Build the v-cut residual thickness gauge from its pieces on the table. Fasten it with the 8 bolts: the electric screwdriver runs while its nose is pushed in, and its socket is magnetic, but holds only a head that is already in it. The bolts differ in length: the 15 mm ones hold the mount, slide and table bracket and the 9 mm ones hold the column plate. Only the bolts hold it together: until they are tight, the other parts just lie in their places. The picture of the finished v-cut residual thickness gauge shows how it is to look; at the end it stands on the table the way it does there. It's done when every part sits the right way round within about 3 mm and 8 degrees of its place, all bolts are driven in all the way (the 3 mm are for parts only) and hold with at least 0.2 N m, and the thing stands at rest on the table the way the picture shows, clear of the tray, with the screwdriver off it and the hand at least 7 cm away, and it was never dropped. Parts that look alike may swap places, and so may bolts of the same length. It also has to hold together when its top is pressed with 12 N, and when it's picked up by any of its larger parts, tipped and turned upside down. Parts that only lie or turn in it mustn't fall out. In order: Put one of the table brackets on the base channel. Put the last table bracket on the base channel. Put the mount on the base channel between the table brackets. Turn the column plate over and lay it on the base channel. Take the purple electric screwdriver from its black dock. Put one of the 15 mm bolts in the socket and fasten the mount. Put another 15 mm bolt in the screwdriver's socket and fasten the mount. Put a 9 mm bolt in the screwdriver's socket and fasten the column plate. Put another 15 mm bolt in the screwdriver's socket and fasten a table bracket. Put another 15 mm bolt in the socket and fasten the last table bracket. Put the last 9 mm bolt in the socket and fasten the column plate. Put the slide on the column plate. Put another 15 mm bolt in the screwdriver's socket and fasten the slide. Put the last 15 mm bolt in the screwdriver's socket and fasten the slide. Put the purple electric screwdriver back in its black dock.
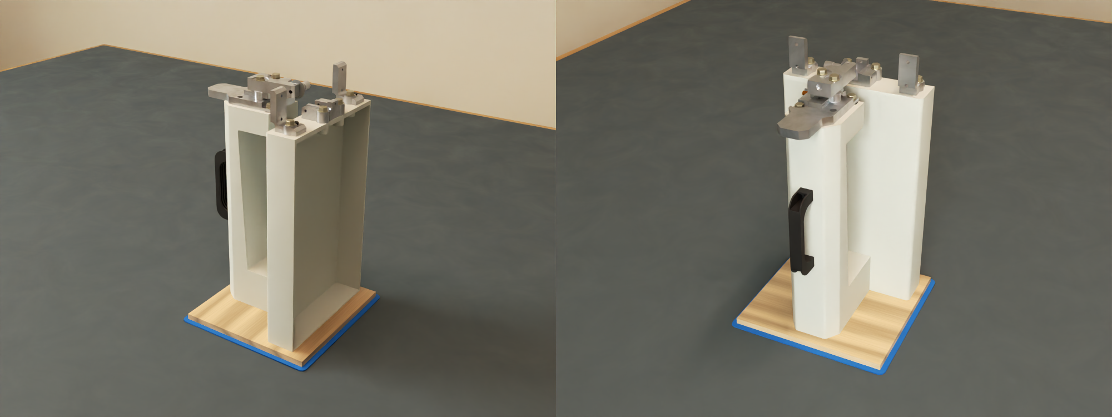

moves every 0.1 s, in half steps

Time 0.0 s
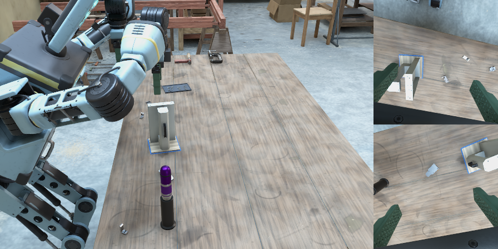C529 R475619529499600500496500600110e450599465 L434621598500600500496500600110e428595670

hold
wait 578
R500496500 L500496500
R498484500 L498484500e508500494
R498466500500500498500e494466500 L498468500500500498500
R498450500e492448500 L498454500e510474490
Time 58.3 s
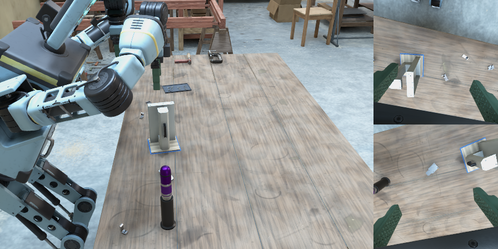C529 R475614529500600500496500600110e450596465 L434616598501600500496500600110e429593669

R498442500e490440502 L498444500
R500442500e490440504 L500442500
R500446500e490444504 L500446500e502460494
R500458500e494456502 L500458500
R504478500 L504476500e506484494
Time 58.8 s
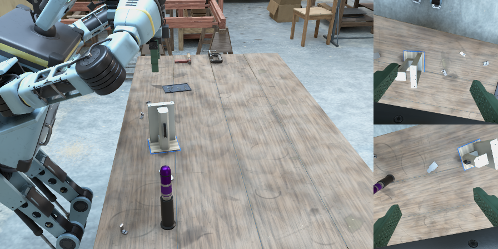C529 R475600529500600500496500600110e447581466 L434602598501600500496500600110e429583667

R504496500500500502500e500492502 L504492500500500502500
hold
R502506500
L500494500
L498500500
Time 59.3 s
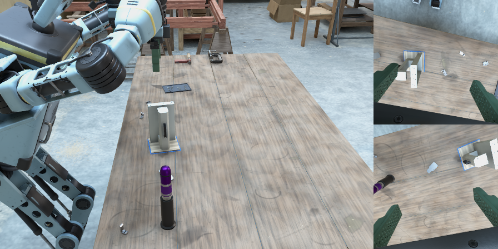C529 R475600529500600500496500600110e447580466 L434602598500600500496500600110e430583666

hold
hold
hold
hold
B500503500
B500509500
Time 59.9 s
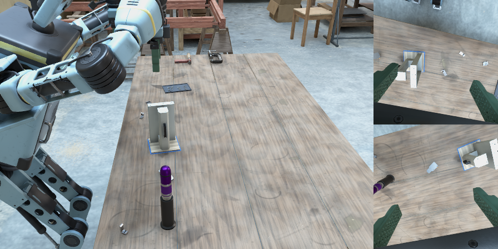C529 R476600529499600501496499600110e447580466 L434602599500600500496500600110e430583667

B500517500
B500523500
B500528500
B500531500
B500533500
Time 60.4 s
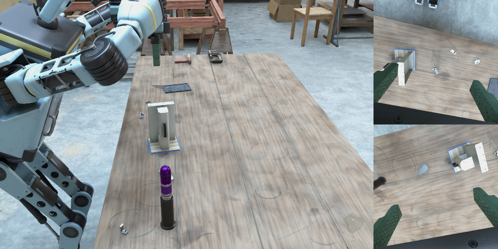C529 R475600543499600500496500600110e446580479 L434602613500600500496500600110e429583679

B500534500
B500534500
B500533500
B500530500
B500525500
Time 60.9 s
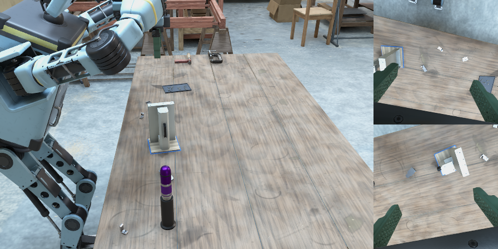C529 R474600561500600500496500600110e446580497 L433602631500600500496500600110e429583697

B500519500
B500513500
hold
hold
hold
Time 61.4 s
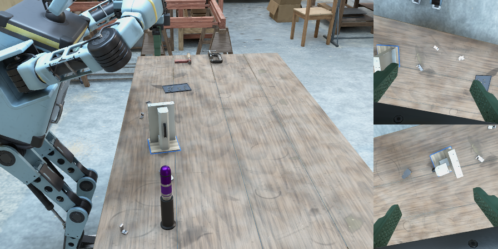C529 R474600565500600500496500600110e445580503 L433602635500600500496500600110e428583703

hold
hold
hold
hold
hold
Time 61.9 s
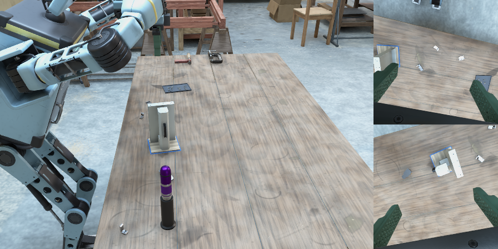C529 R474600565500600500496500600110e445580502 L433602635500600500496500600110e428583703

hold
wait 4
E500501
E500514
E500534
E500548
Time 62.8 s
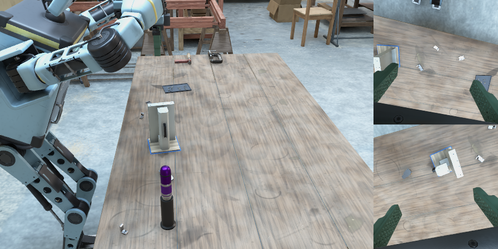C529 R474600565500600500496500600110e445580503 L433602635500600500496500600110e428583703

E500543
hold
hold
hold
hold
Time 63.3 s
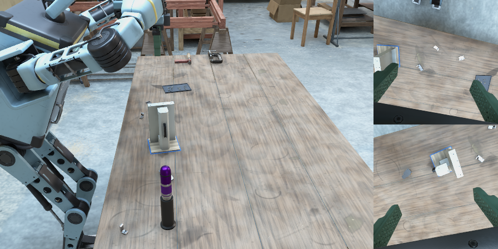C529 R474600565500600500496500600110e445580503 L433602635500600500496500600110e428583703

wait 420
L502502496498500500500
L506506494496500500500
L508508490492500500500e496504506
L510508488490502498500
L513510487488502497500e494504510
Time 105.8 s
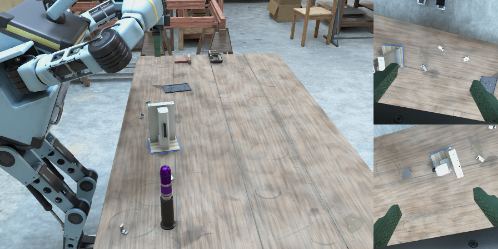C529 R474601565499600500496500600110e446581503 L435604633501600495497505600110e428585704

L517512483486502495500
L519516479484502495500e491508514
L523518477482502495500
L527514477480502493500e489510516
L531514475478504489500e487506517
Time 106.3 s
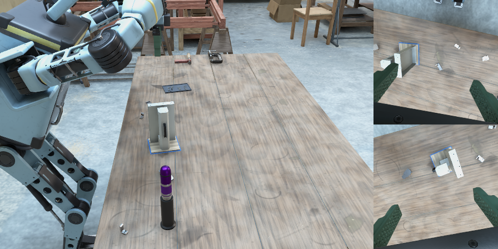C529 R474600565500600500496500600110e445581503 L440608627505598480499520598110e426587707

L533516475478504489500e487512519
L537516474477504487500e485514519
Re502508500 L541520474475506485500e485520521
L545508476475506479500e483516521
Re496488498 L549502478475506475500e481510523
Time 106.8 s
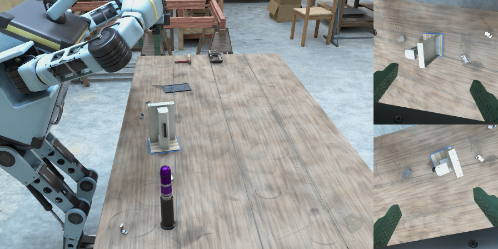C529 R474599565500600501496499600110e445580503 L451611620517590459508540591110e422590712

L551514480475508475500e483524523
L557498480473508469500e477512523
L559506486477508467500e479520523
Re500496498 L560488491478508459500e479514521
L560478493480510451500e477514521
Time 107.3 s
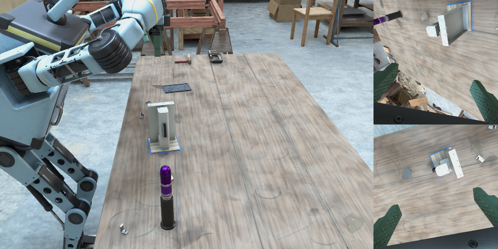C529 R474600565499600500496500600110e446581503 L466612616536571439529553579110e418595717

L562468495482512443500e477508519
L560468497487512439500e481514517
L556442498491514430500e483506513
Re496492498 L546428500495514422500e484500511
L534422497500516416500e486500509
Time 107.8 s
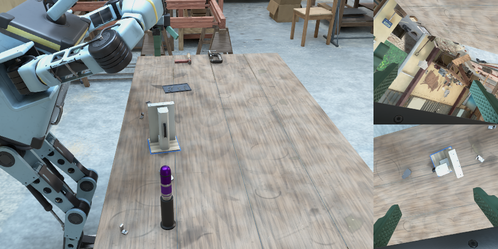C529 R474600565499600500496500600110e445581503 L480601615558538428563536569110e413597721

L518414495504518412500e488496507
L502420494510520412500
L486422491514520412500e492496506
L471428487516522413500
L457446484520524413500
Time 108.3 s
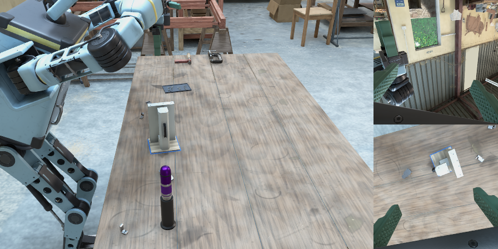C529 R474600565500600500496500600110e445580503 L480577612554493416577464553110e410595723

L449462484524524413500
L441478484526524415500e494494502
Re500498500 L435496483529526419500e496498502
L432516487531528421500
L432530491535530423500
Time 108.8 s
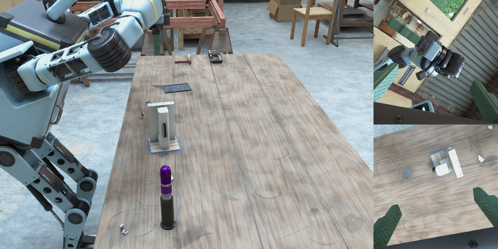C529 R474599565500600501496499600110e445579503 L464572608521485403532408521110e408593724

L442558498537530429500
L446562504539532430500
L453574514541532434500
L461582522543532438500
L471588533544530444500
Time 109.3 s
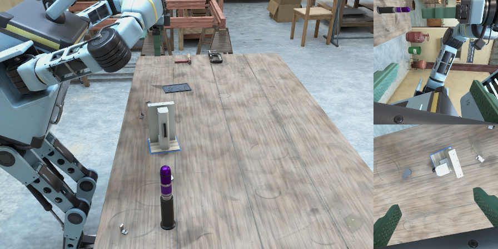C529 R474600565499600500496500600110e445580502 L451589610495514401476404488110e407591724

L480590543546530448500
L490590552546530452500
L498586558548528458500
L503580564548526462500
L509572570545526466500
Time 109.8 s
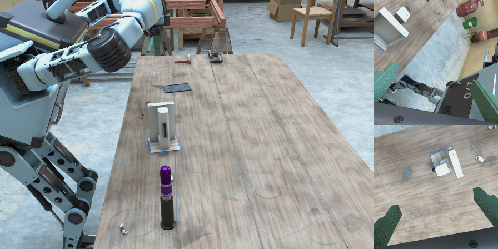C529 R474600565500600500496500600110e445580503 L448614625486562423429440465110e405589725

L513564577545524470500
L517556579545522474500
L517548577543520478500
L517540575541518482500
L519532575539514486500
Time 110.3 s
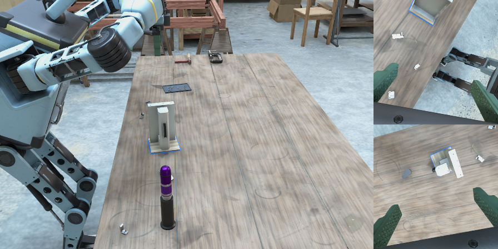C529 R474600565500600500496500600110e445580503 L452629645491589455411473464110e404588725

L517524571537512488500
L515518567534510489500
L513512561530510491500
L512508555526508493500
L510506548524506493500
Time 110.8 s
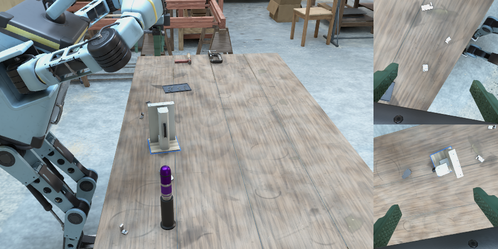C529 R474600565500600500496500600110e445580503 L456633661497598482406491467110e403588725

L508504540520504495500
L507502532516504497500
L505502526514504499500
L503500518510502498500
L502500510
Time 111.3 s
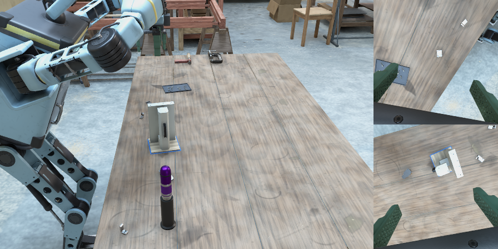C529 R474600565500600500496500600110e445580503 L458634671500600498405500470110e403587725

L502500506502500500500
hold
hold
L500500498
hold
hold
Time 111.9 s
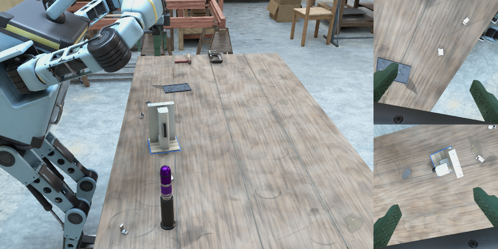C529 R474600565500600500496500600110e445580503 L458634672500600499405500470110e403587725

hold
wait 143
R510500494500504500500 L498508496500502500500
R529500485500512502500e494484496 L495524488500506500493
R543500466500520502500e483470483 L489544474500510500500e512514499
R549498440502530502500e471460469 L486558461500514500475
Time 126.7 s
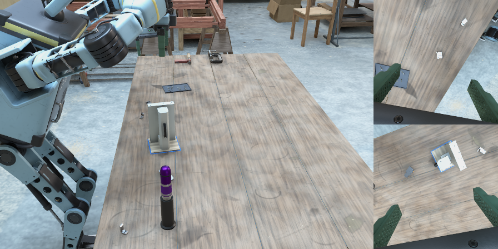C529 R479599562499600500504500600110e444576501 L457638669501600499403501474103e404588725

R540504416502538504500e464468454 L482576455502518500500
R524494401502544502492e454462444 L482572453500522498474
R510496394500548504500e455474438 L480572455500522500500
R500498394500550504491 L480570459500522500475
R492500396500552506500 L482570461500522500500
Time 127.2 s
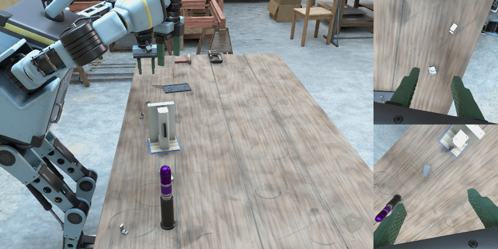C529 R485600533495600503548500588095e433570486 L451660656500600500400500495044e411594722

R486502393498556508491 L480572461498522500477
R482496393498558506500e456506444 L482572457498524500500
R480498395498558506491 L482576453500526500500e543526468
R478500395498560508500 L480582451500524500500
R480502393496562508490 L480584449500524500500
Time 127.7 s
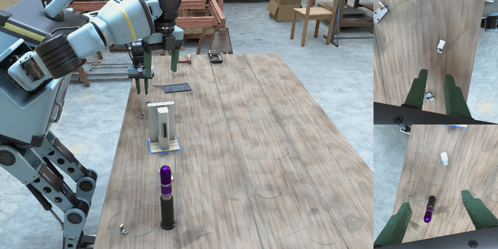C529 R480600505490599505587506549070e422572471 L446681644500600500401500517026e422602715

R480504395496562510500 L480584455500522500500e544542460
R478500395496562510490e459502470 L486572463500518498500
R476506395494562510500e457492474 L491560476500512498500
R476512401494562508491e459494476 L497544488
R476530405492564510500 L498530496498502500500
